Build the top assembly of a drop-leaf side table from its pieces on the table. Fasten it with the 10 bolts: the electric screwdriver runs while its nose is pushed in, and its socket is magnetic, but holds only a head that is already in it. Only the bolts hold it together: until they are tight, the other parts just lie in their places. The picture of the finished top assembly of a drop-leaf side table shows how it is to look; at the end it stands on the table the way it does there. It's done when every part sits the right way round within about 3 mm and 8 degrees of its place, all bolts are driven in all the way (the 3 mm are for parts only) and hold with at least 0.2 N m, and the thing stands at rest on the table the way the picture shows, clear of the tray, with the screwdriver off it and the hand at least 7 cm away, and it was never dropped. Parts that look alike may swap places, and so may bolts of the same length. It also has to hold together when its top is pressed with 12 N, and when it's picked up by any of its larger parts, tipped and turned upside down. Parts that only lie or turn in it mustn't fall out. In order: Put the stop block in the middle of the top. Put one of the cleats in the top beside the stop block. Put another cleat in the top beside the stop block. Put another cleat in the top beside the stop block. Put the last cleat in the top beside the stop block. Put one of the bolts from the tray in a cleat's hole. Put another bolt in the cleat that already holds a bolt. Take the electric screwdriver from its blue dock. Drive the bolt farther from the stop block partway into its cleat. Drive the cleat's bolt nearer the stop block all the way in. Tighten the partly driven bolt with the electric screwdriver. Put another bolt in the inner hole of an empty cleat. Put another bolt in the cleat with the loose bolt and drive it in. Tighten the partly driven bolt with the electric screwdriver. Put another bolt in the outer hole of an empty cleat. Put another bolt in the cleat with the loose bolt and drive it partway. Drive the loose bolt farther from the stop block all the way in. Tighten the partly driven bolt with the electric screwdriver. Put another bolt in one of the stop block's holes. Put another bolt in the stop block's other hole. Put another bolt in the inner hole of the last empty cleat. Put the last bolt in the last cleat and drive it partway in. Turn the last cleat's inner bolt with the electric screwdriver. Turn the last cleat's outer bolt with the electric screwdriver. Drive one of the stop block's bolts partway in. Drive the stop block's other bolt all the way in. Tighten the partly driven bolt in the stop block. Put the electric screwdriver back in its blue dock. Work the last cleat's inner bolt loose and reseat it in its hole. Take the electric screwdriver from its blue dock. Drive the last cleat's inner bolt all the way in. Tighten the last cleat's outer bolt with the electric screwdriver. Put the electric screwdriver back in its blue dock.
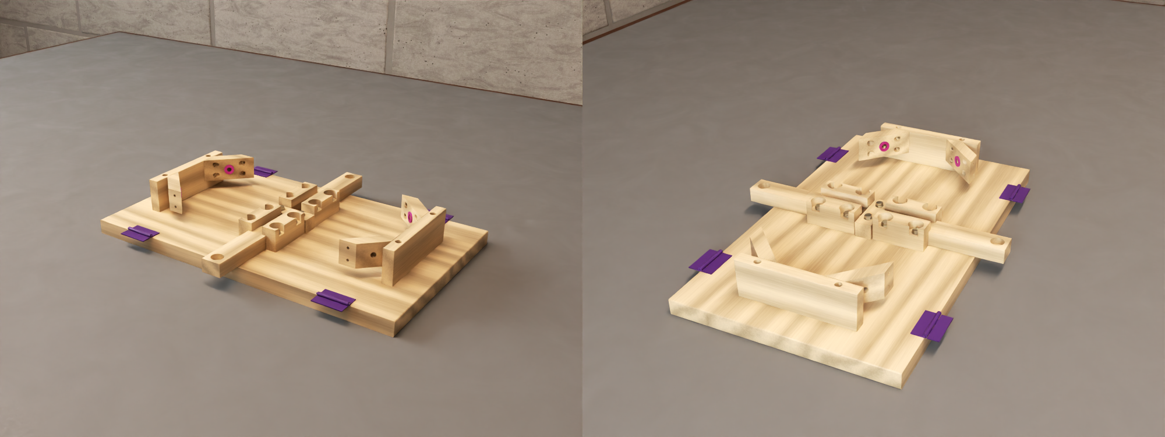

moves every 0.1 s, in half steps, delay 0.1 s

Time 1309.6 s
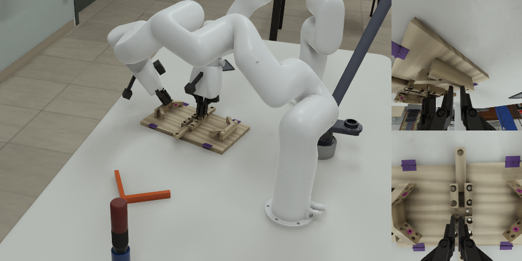C531 R513711634490598483417501556005e591586677 L484708649553584514478498598012e519621566

hold
hold
hold
hold
hold
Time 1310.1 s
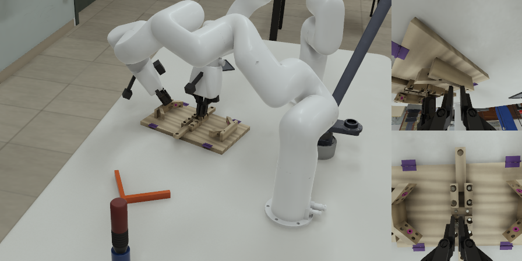C531 R513711634490598483417501556005e591586677 L484708649553584514478498598012e519621566

R500498500498500501500
R500498500496500501500
hold
R500496500496500501500
hold
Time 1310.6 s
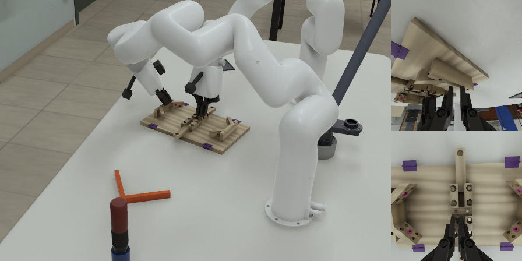C531 R513711634489598481417501556005e591586677 L484708649553584514478498598012e519621566

R500496500497500503500
hold
hold
hold
hold
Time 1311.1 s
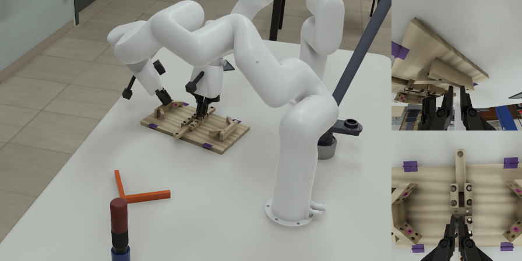C531 R514711634488597480417501556005e592585677 L484708649553584514478498598012e519621566

hold
hold
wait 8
R500496500498500501500
R500496500496500501500
hold
